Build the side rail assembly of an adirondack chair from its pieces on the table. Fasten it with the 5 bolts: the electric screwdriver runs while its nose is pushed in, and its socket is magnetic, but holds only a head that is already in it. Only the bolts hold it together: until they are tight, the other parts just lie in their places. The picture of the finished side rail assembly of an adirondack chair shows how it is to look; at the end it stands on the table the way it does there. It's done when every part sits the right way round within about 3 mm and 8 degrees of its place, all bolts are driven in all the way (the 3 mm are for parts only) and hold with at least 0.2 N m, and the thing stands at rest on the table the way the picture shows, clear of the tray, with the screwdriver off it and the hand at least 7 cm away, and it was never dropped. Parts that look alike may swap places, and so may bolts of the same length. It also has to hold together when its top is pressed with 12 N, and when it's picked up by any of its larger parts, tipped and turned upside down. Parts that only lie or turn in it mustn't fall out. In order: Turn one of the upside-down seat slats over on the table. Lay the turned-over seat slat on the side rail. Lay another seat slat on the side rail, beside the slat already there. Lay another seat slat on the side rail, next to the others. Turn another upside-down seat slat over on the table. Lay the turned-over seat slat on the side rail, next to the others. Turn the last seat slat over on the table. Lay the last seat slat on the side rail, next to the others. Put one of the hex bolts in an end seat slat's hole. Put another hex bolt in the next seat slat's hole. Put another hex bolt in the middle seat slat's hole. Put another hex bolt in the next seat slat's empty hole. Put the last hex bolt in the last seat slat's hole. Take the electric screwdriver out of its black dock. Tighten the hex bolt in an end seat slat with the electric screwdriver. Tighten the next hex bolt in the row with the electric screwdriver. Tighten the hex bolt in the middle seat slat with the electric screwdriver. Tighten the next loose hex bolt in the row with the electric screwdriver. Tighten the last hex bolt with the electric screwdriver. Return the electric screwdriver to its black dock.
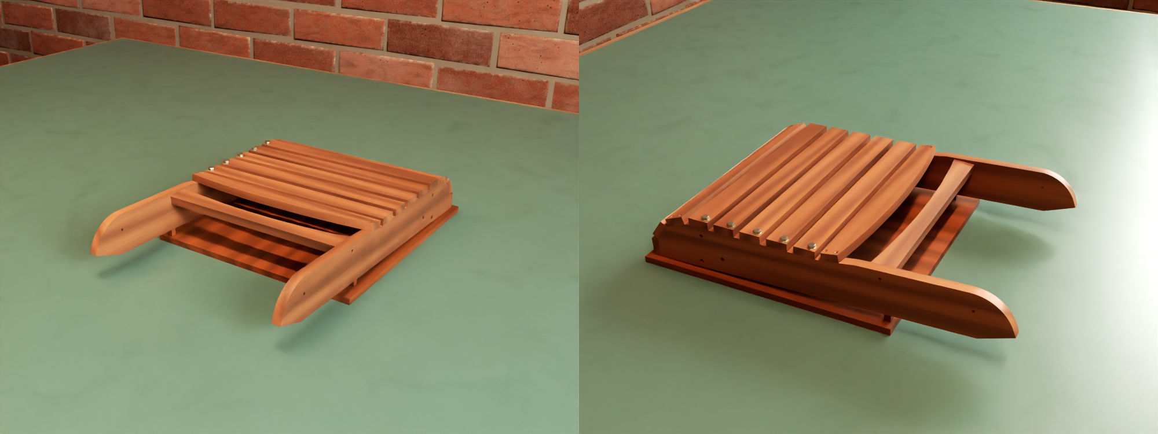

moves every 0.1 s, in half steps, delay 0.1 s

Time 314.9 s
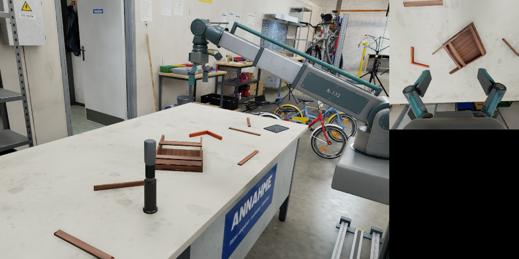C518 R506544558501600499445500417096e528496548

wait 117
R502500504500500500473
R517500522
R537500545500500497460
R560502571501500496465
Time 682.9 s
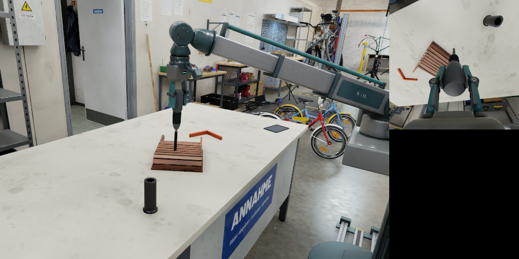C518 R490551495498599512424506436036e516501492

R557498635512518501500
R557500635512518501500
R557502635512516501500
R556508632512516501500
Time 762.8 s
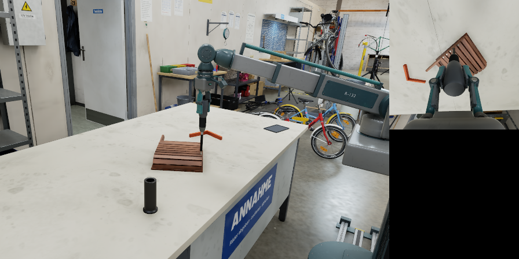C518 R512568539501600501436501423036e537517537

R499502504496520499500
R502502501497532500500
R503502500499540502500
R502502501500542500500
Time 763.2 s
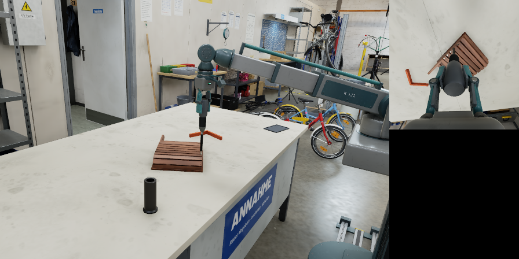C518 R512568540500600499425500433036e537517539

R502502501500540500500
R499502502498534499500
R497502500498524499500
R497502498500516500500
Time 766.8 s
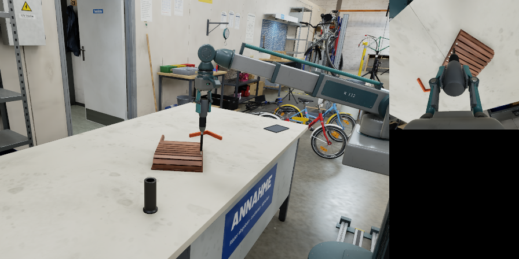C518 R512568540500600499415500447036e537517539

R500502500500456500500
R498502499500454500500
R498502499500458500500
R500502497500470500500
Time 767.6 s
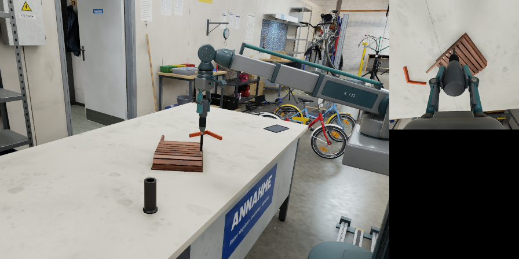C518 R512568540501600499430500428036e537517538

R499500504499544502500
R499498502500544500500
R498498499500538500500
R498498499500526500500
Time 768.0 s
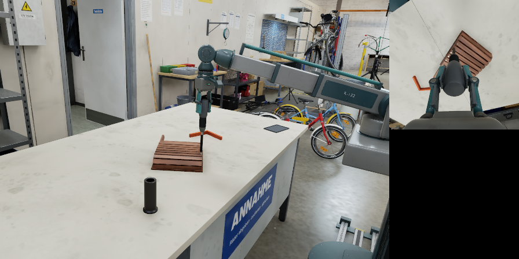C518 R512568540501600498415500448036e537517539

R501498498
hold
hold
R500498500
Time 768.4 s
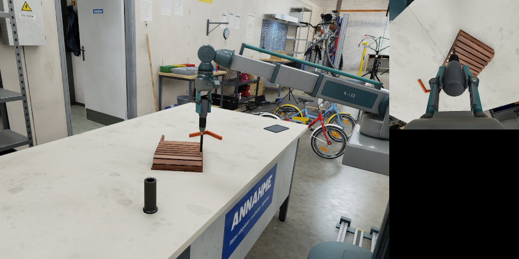C518 R512568540500600499412500453036e537517539

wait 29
R500500500
R500502500
R500504500
hold
R500508500
R500510500
R500510500
R499510502
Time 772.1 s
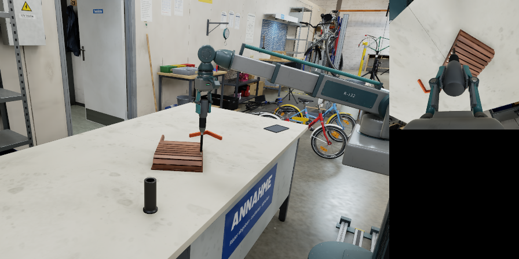C518 R512569540500600498412500453036e537518539

hold
hold
R500508500
hold
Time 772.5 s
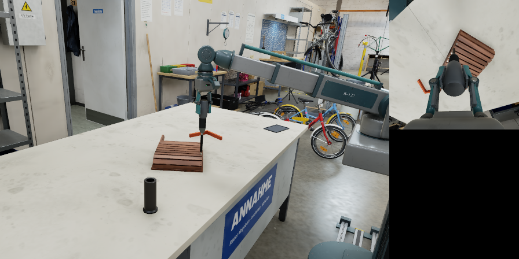C518 R512569540500600498412500453036e537518539

hold
R500508500
hold
hold
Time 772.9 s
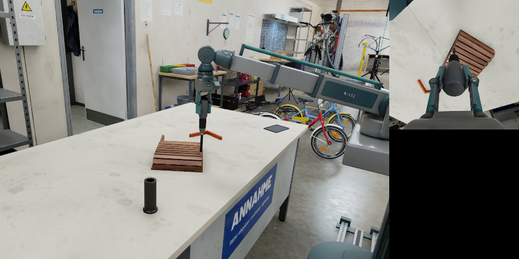C518 R512569540500600498412499453036e537518539

hold
R500508500
hold
hold
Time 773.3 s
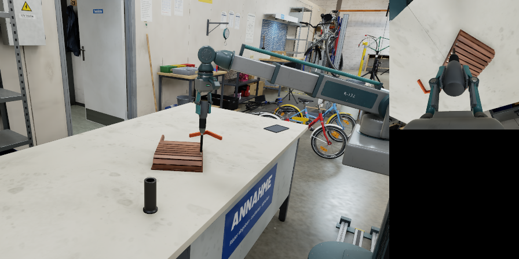C518 R512569540500600498412499453036e537518539

hold
R500508500
hold
hold
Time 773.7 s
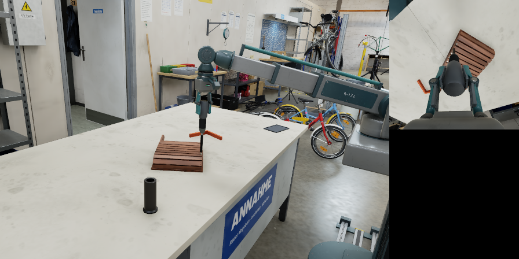C518 R512570540500600498412499453036e537519539

hold
R500508500
hold
hold
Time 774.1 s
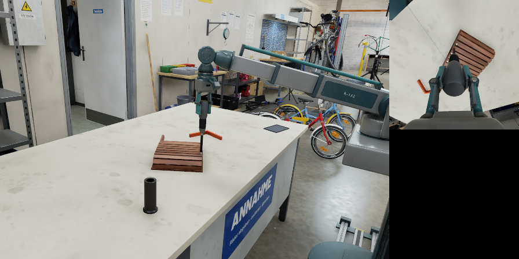C518 R512570540500600498412499453036e537519539

R500508500
hold
hold
R500508500
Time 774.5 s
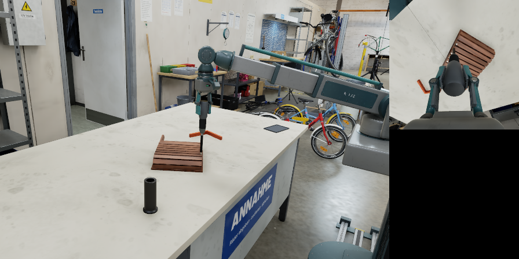C518 R512570540500600498412499453036e537519539

hold
hold
hold
R498508499
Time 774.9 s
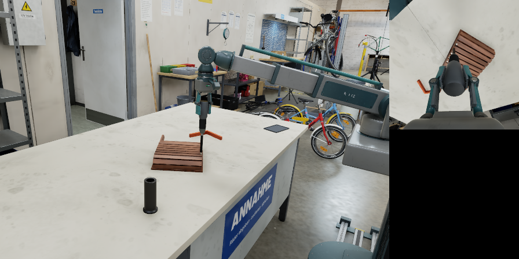C518 R512570540500600498412499453036e537519539

hold
hold
R500508500
hold
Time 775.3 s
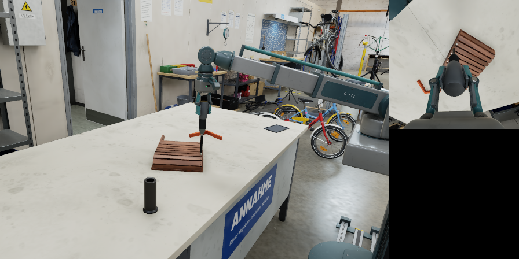C518 R512570540500600499412500453036e537519539

R500508500
hold
hold
R499508502
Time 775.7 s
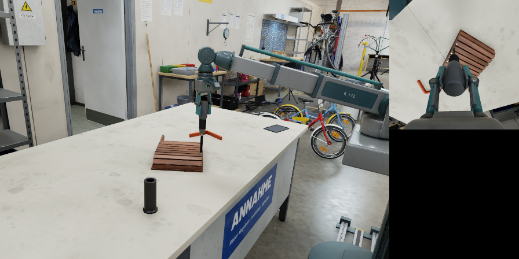C518 R512570540500600498412500453036e537519539

hold
R500508500
hold
R500508500
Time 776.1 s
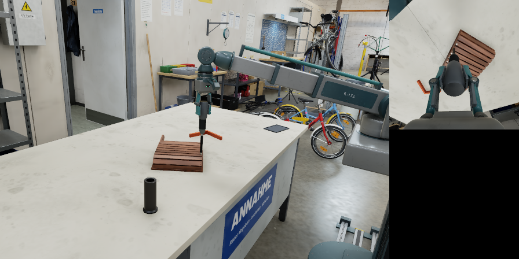C518 R512570540500600498412500453036e537519539

hold
hold
hold
R500508500
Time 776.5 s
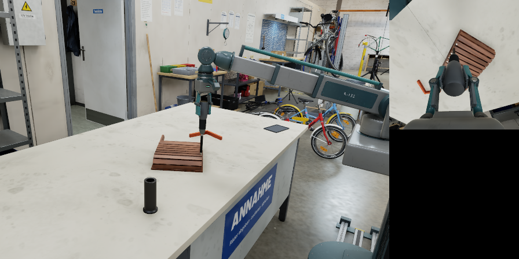C518 R512571540500600498412499453036e537519539

hold
hold
hold
hold
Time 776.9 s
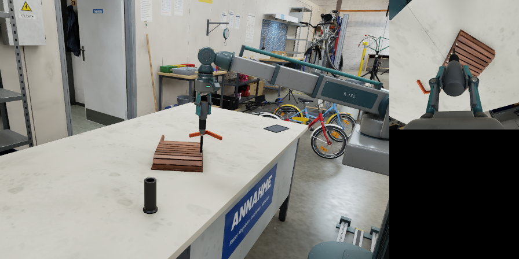C518 R512571540500600498412499452036e537519539

hold
R499502502
R499500502
R500496500
R500498500
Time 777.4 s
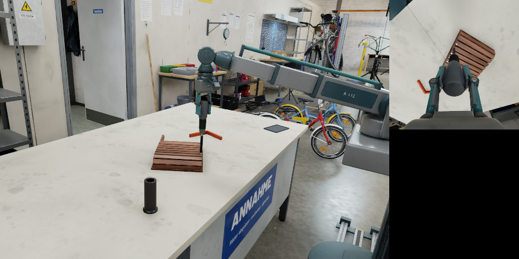C518 R512570540500600498412500453036e537519539

hold
R500500500
hold
hold
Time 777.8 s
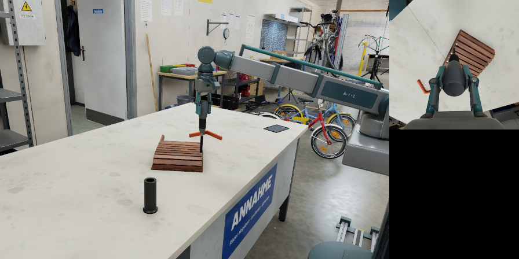C518 R512570540500600498412500453036e537519539

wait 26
R499500494504500501500
R499500487507500500500
R501500478514500500500
R500500468519500501500
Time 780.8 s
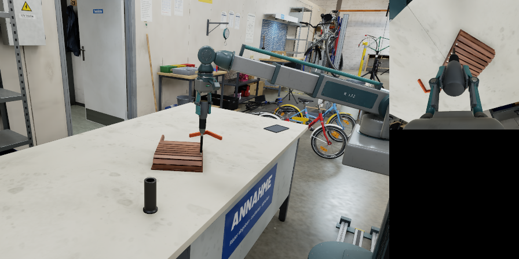C518 R512570538500600502412501452036e537519536

R500502461523500502500
R499504456526500501500
R500506451529500501500
R498510450530500499500
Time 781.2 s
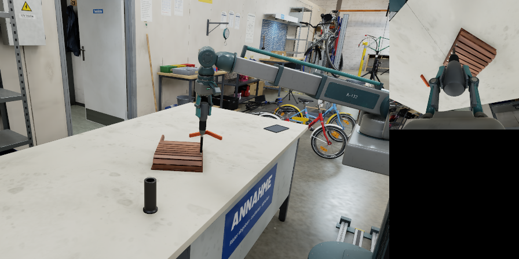C518 R512570532500599514412507453036e537519526

R498512450529500501500
R499512453529500501500
R501514457526500501500
R499512463522500501500
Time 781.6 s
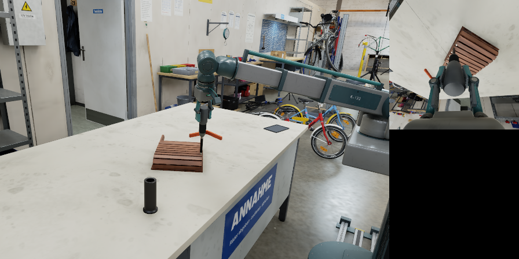C518 R512572523501594533412516456036e537524507

R500510473516500502500
R500506483510500500500
R500500490
R500496497
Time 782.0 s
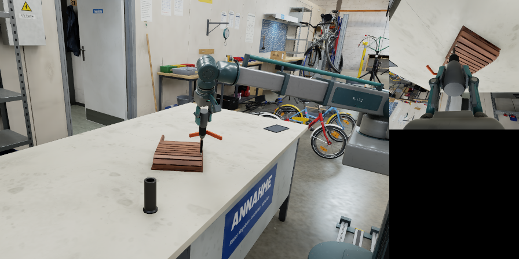C518 R512574520501591541412520457036e536526500

R501492498
R500488500
hold
hold
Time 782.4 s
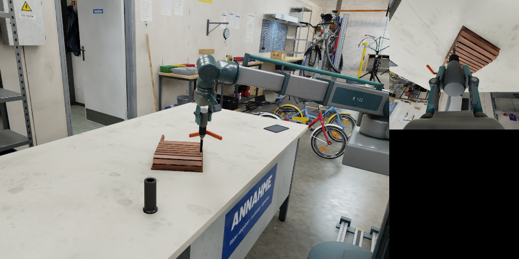C518 R512573519501591540412520457036e536525500

hold
hold
R501498498503500500500
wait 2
R500498500
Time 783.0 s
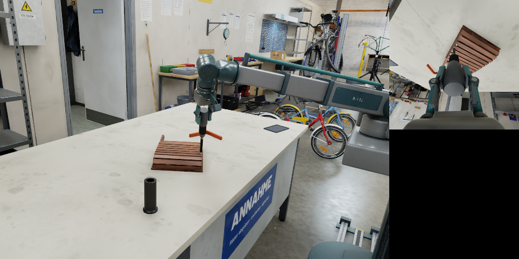C518 R512572519501591541412520457036e536525500

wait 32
R500496500500498500500
R500488500495492497500
R500480500493482493500
R499476502488474489500
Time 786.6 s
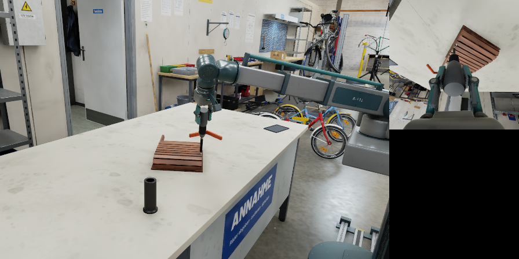C518 R512572519501591541413520456036e536525500

R499480502488468486500
R499486502485466487500
R499490502486466488500
R500492503488468489500
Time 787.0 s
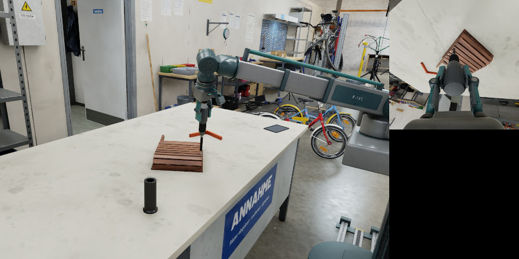C518 R512569520501594533424522438036e536520505

R500494500490472490500
R500500500492480494500
R500504500495490497500
R500506500
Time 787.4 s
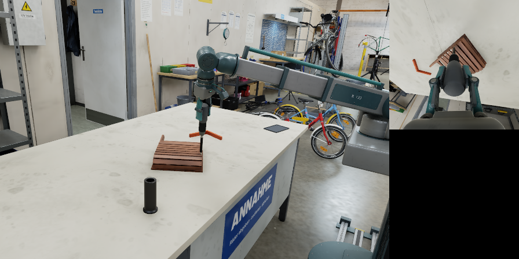C518 R512569520501596527435521427036e536519508

R500504500
R502502501
R502500504
R500498510497500500500
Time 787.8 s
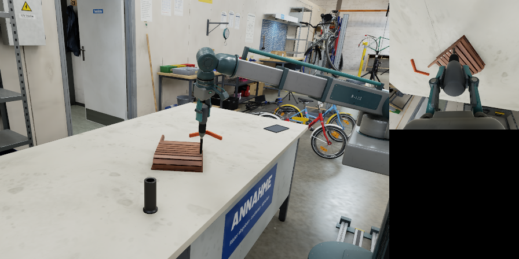C518 R512570520501596527436521426036e536520508

R500496517493500500500
R500492527486500500500
R501492537480500501500
R502492543476500500500
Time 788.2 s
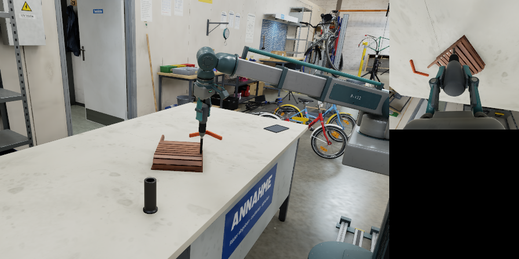C518 R512569523501598521436517425036e536519515

R502492546474500502500
R502494543476500500500
R500496539478500499500
R500498532483500500500
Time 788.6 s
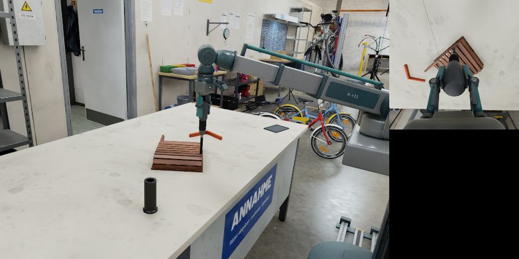C518 R512568529501600508436506423036e537517525

R499498522488502499500
R500498510494512501500
R500498503499526502500
R503498500500536500500
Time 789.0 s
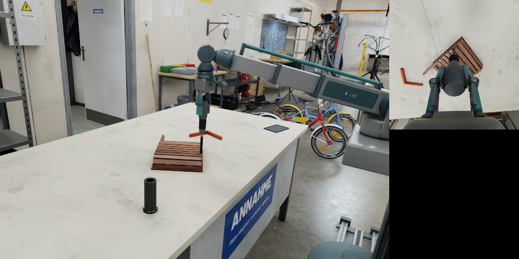C518 R512568533501600499433500425036e537517533

R503498502500542500500
R502498504500542500500
R499498504500538500500
R499498502500528500500
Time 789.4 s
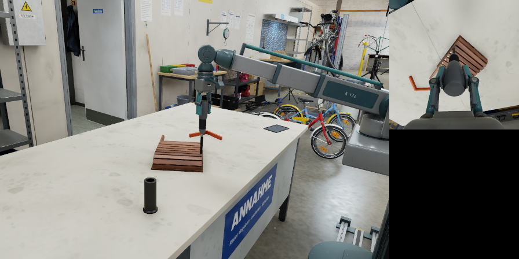C518 R512568534500600499418500443036e537517534

R497500500500520500500
R498500499
R500498497
R501500498502502501500
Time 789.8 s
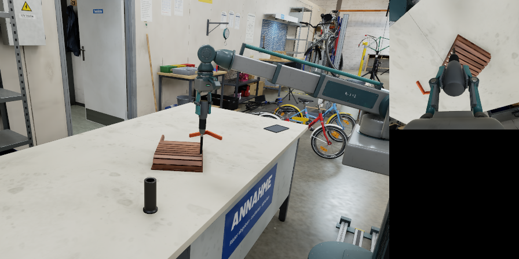C518 R512568534501600498412500452036e537517534

hold
hold
hold
hold
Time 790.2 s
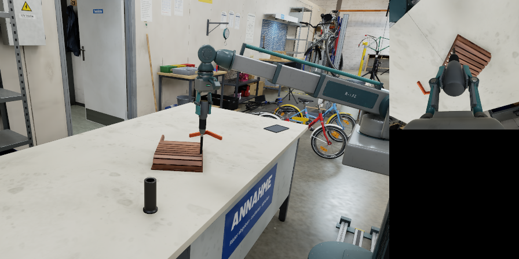C518 R512568534500600499412500453036e537517533

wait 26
R500502500
hold
R501504498
R500506500
R500508500
R499510502
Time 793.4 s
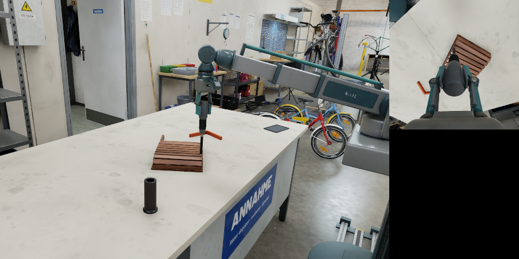C518 R512569534500600499412500453036e537518533

R499510502
hold
R500508500
hold
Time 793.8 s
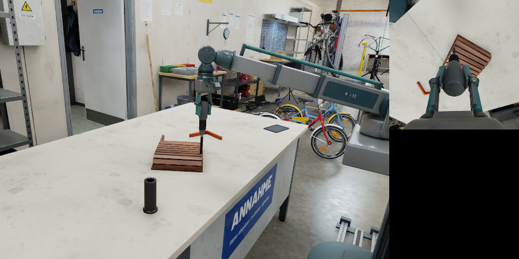C518 R512569534500600499412500453036e537518533

R500508500
hold
hold
hold
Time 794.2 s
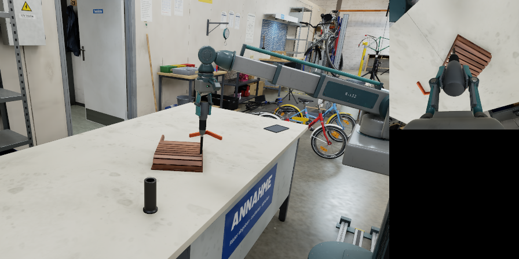C518 R512569534500600499412499453036e537518533

R499508502
hold
hold
R500508500
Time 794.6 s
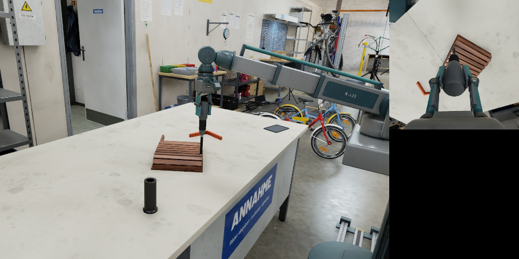C518 R512569534500600499412500453036e537518534

hold
R500508500
hold
hold
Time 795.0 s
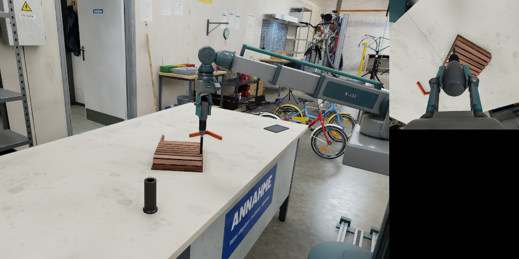C518 R512570534500600499412499453036e537519533

hold
R500508500
hold
hold
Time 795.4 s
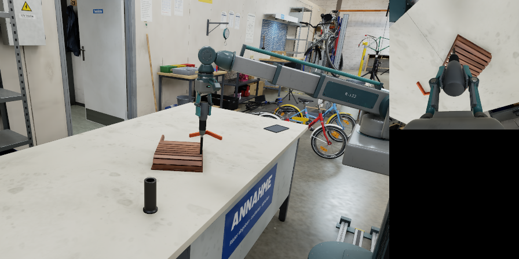C518 R512570534500600499412499453036e537519533

hold
hold
R499508502
hold
